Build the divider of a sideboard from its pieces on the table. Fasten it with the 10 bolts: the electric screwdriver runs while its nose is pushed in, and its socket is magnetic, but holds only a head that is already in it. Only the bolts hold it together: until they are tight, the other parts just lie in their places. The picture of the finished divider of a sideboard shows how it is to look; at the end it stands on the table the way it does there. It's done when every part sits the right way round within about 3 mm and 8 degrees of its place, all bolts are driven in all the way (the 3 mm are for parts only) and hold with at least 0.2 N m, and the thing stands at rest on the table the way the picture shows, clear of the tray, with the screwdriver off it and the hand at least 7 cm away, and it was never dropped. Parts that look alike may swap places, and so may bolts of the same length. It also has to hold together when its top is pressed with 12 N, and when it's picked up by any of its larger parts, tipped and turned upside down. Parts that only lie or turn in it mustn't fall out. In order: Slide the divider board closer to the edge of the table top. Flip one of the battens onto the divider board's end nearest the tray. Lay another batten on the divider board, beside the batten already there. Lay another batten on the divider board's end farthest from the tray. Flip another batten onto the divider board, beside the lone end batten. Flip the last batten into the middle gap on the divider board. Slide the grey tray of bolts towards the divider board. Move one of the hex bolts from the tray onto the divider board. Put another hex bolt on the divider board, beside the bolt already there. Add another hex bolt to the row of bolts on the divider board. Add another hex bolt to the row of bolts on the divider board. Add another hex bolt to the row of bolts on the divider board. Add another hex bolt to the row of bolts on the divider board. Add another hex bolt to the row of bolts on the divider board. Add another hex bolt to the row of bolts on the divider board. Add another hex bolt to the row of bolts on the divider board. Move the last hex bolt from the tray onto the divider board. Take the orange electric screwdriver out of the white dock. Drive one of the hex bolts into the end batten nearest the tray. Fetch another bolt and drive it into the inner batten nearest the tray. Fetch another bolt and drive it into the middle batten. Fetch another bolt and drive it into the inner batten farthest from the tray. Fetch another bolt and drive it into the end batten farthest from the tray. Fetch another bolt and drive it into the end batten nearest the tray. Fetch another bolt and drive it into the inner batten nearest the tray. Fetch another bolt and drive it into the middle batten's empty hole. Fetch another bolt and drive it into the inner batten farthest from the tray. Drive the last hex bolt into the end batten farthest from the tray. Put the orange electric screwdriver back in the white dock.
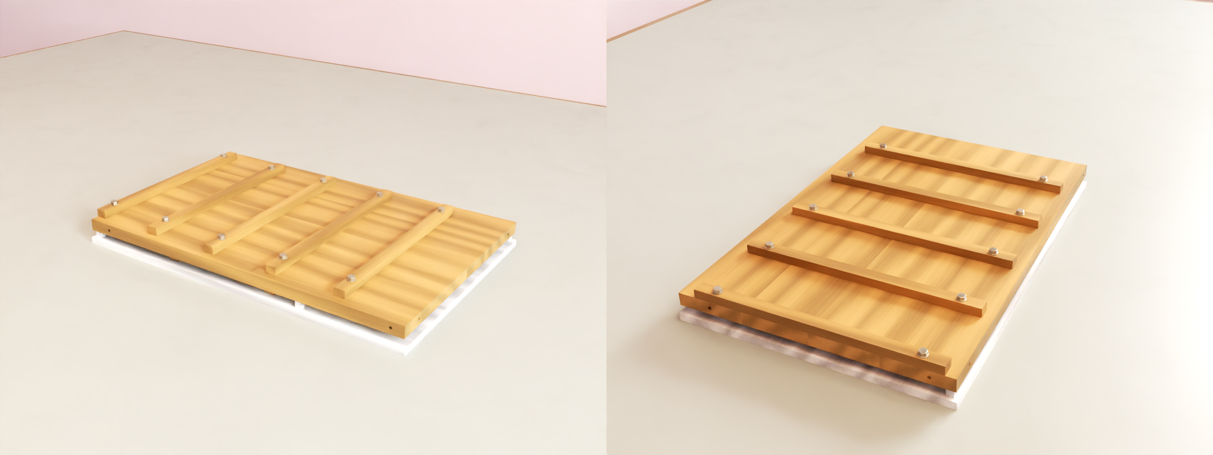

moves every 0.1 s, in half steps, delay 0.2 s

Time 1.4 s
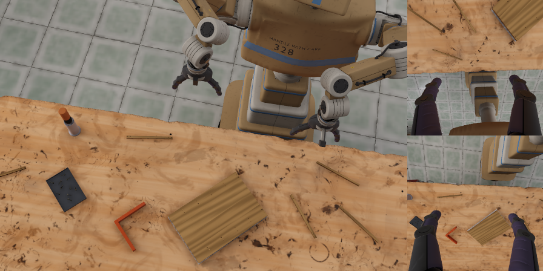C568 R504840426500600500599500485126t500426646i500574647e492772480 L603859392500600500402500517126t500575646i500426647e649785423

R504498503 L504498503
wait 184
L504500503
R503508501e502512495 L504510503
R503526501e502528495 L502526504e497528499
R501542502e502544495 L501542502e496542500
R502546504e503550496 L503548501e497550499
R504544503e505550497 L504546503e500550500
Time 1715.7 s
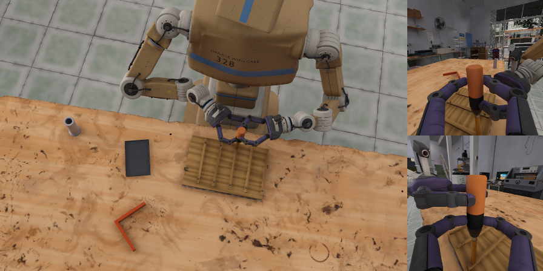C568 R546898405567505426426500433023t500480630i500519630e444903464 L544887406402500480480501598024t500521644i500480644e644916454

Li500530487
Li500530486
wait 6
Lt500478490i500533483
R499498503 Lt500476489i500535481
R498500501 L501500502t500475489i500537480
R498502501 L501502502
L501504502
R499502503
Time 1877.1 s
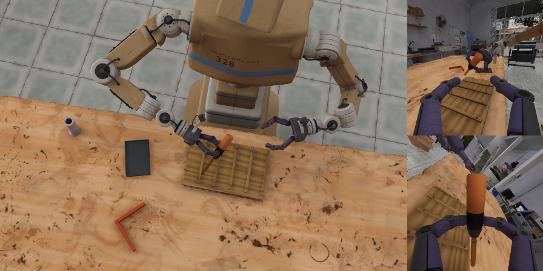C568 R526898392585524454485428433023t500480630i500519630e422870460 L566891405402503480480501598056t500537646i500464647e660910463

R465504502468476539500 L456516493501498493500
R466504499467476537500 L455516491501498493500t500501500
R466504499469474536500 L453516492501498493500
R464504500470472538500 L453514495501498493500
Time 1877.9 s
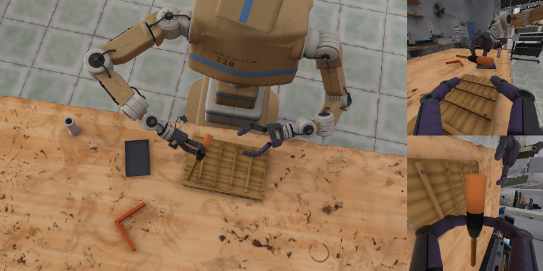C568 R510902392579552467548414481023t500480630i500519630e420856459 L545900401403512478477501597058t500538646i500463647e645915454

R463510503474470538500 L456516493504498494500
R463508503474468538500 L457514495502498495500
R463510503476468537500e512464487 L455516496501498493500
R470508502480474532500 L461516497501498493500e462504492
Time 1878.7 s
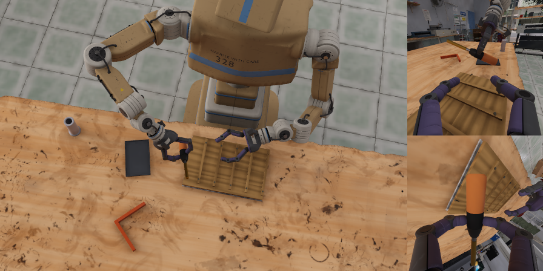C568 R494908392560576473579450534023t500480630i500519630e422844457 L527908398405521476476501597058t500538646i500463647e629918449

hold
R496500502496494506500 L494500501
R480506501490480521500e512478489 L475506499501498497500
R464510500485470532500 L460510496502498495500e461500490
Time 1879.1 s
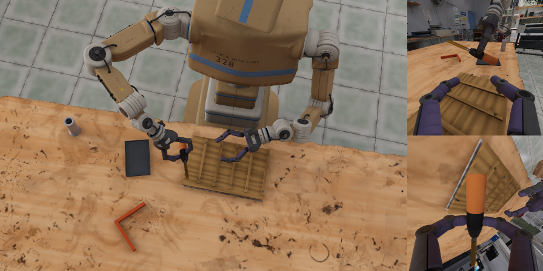C568 R494908392559576473579451535023t500480630i500519630e422844457 L527908398405521476475501597058t500538646i500463647e629918449

R455510500481464539500 L454512494502498495500
R456508502483462538500 L455512496501498493500
R455518505486464539500 L457518495501498493500
R455516500489462539500 L456516493502498495500
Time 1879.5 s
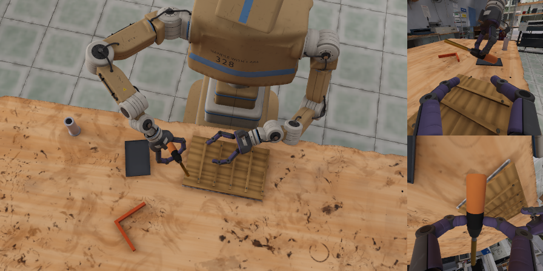C568 R485911392546586476577474558023t500480630i500519630e424837455 L518910396406524475474500597058t500538646i500463647e622918448

R455516500491462540500 L454518494502498495500
R455516500493464539500 L456518493501498493500
R453520504496462540500 L456516493501498493500
R453524504499460538500 L455514491501498493500
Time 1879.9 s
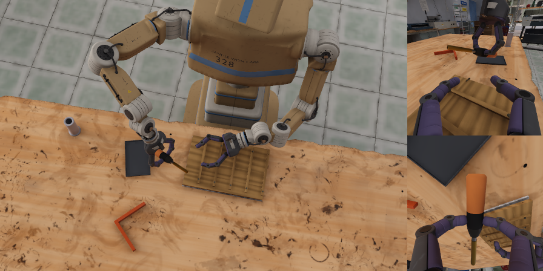C568 R474916391526594479561500579023t500480630i500519630e428832451 L507915395408529474473500596058t500538646i500463647e613917446

R453528504503462537500 L456514493502498495500
R458530501505466536500 L462514495502498495500
R469530500504472530500 L470516495500498496500
R485526501504480521500e521520476 L479514497
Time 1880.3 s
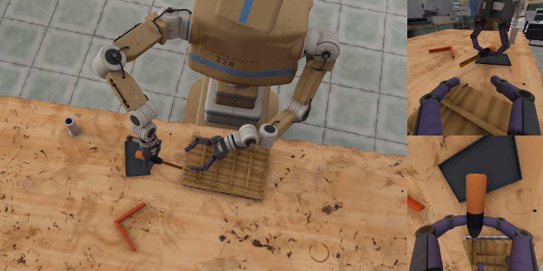C568 R463923392505599484534513593023t500480630i500519630e434830447 L497919393409534474473501596058t500538646i500463647e605915444

R499524503501490511500 L487512500499498498500
R510518502500496504500 L495510503
R512510501 L499506503
R507502501 L503500501
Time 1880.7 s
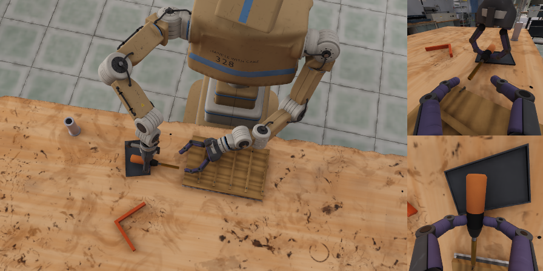C568 R460929392494599486519514597023t500480630i500519630e439833442 L493923392411536473472501596058t500538646i500463647e600913444

R503498501 L503498501
R503496501
hold
hold
hold
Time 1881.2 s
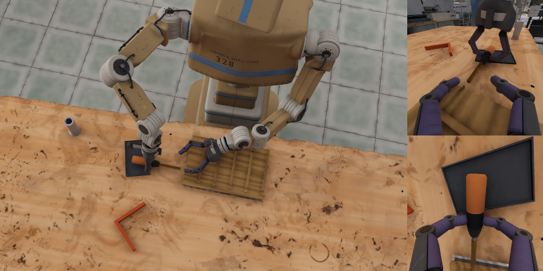C568 R461931391494599487519514597023t500480630i500519630e440834441 L493924392411536473472501596058t500538646i500463647e600914444

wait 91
R502496504500502500500
R504496507500504500500
R507496510499508498500
R508494512498510496500
R505496511498508496500
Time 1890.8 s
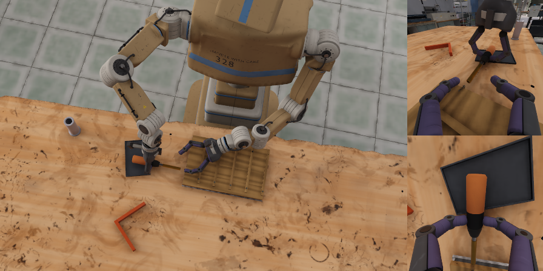C568 R461931392494599487521514597023t500480630i500519630e440834441 L493924392411536473472501596058t500538646i500463647e600914444

R505496509499506498500
R505496506500504500500
hold
hold
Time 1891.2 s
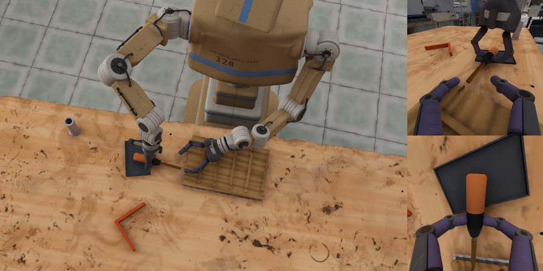C568 R462931394495599486527515595023t500480630i500519630e438834442 L493924392411536473472501596058t500538646i500463647e600914444

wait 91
L502498504
R507494501i500480488 L505500506
R512494501 L506504508
R512496501 L509506509
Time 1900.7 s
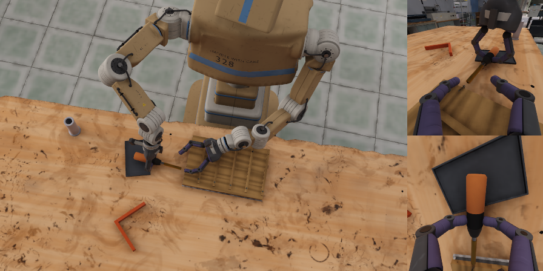C568 R462931394495599486528515595023t500480630i500519630e438834442 L493924392411536473472501596058t500538646i500463647e600914444

R509496500 L506506508
R506496499 L505506506
L504506503
R503496501 L504504503500502500500
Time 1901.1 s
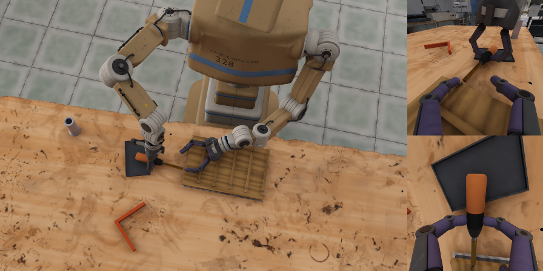C568 R464931393495599486528515595023t500480630i500519630e439834441 L494925393411535473472501596058t500538646i500463647e601915446

L502500504
hold
R504496503
hold
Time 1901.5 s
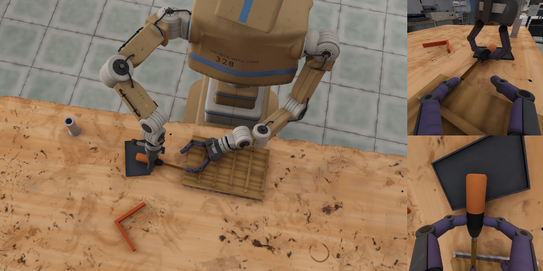C568 R464931393495599486528515595023t500480630i500519630e440835441 L494927394410536474472501596058t500538646i500463647e602915446

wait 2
L503498501
L503502501
L503504501
L501506502
L501506502i500499500
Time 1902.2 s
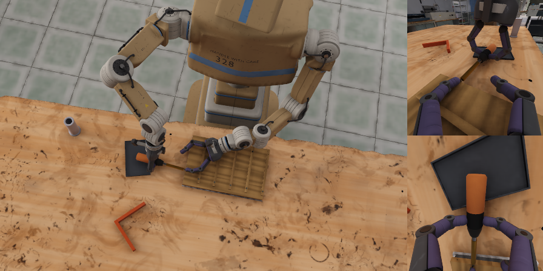C568 R464931393495599486528515595023t500480630i500519630e440835440 L494927393410536474472501596058t500538646i500463647e602915446

hold
L504506503
hold
hold
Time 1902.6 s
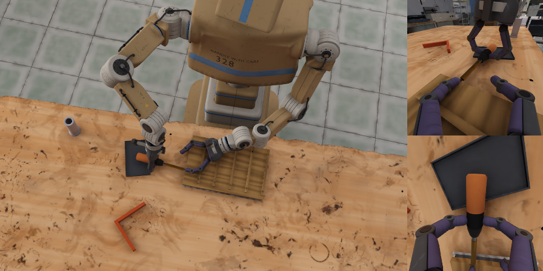C568 R464931393495599486528515595023t500480630i500519630e440835440 L494927393410535473472502596058t500538646i500463646e602915446

Li500498501
hold
hold
hold
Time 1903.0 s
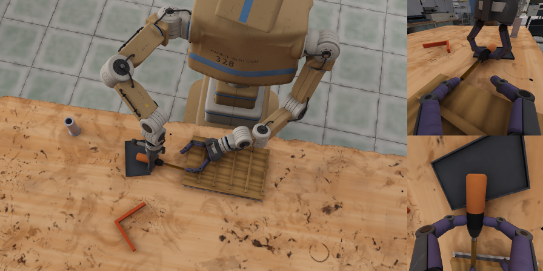C568 R464931393495599486528515595023t500480630i500519630e440835440 L494928394410535473472502596058t500538646i500463646e602915446

hold
Li500497501
hold
hold
hold
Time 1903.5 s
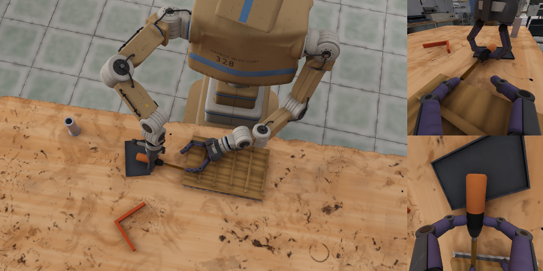C568 R464931393495599486528515595023t500480630i500519630e440835440 L494928394410535473472502596059t500538646i500462647e602915446

hold
hold
hold
hold
Li500497500
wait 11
R502494499
hold
R503494501
R505496502
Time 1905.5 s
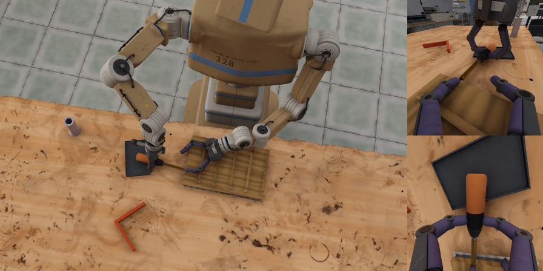C568 R464931393495599486528515595023t500480630i500519630e440835440 L494928394410535473472502596059t500538646i500462647e602915446

hold
R504496500
R506494499
hold
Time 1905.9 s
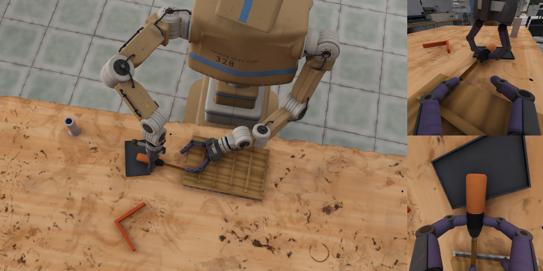C568 R465931393495599486528515595023t500480630i500519630e440835440 L494928394410535473472502596059t500538646i500462647e602915446

hold
hold
hold
Li500498500
hold
hold
Li500499501
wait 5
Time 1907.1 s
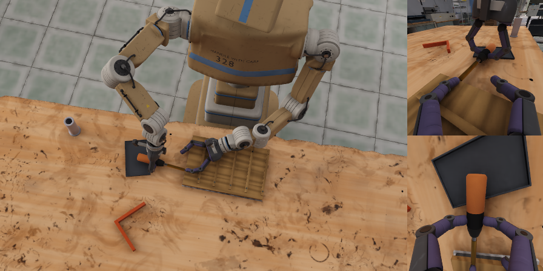C568 R465931393495599486528515595023t500480630i500519630e441835440 L494928394410535473472502596059t500538646i500462647e602915446

hold
Li500499500
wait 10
Li500500501
hold
hold
Li500499500
Li500500499
hold
hold
hold
Li500500501
hold
hold
hold
hold
hold
hold
R499494503
R497494504
R498494505
hold
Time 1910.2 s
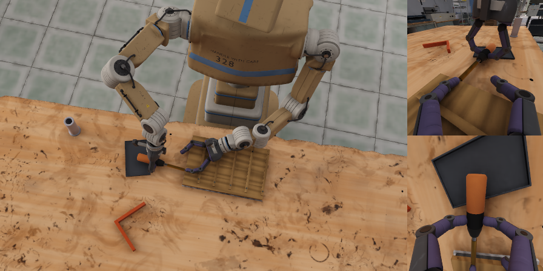C568 R465931393495599486528515595023t500480630i500519630e440835440 L494928394410535473472502596059t500538646i500462647e602915446

hold
R501496502
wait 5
Li500501500
hold
hold
hold
hold
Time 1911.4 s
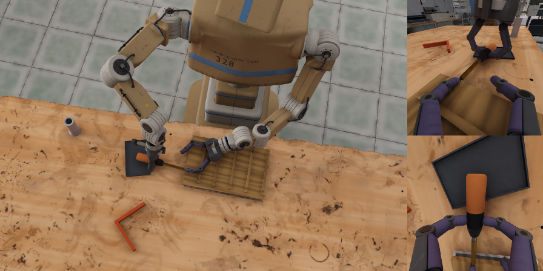C568 R465930393495599486528515595023t500480630i500519630e440834440 L494928393410535473472502596059t500538646i500462647e602915446

hold
R503496501
hold
R504498500
hold
hold
R505496502
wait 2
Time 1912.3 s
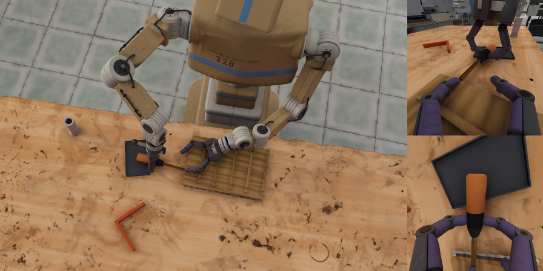C568 R465931393495599486528515595023t500480630i500519630e440835440 L494928393410535473472502596059t500538646i500462647e602915446

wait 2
Li500500499
Li500499500
Li500500501
Li500500501
hold
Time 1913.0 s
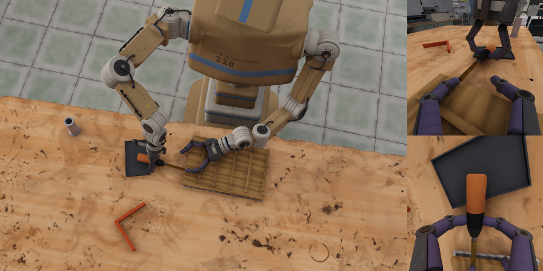C568 R465931393495599486528515595023t500480630i500519630e440835440 L494928393410535473472502596059t500538646i500462646e602915446

hold
hold
hold
hold
hold
hold
hold
hold
hold
hold
hold
hold
Li500501500
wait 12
Li500500499
hold
hold
hold
Li500500501
R503494501
Li500501501
hold
hold
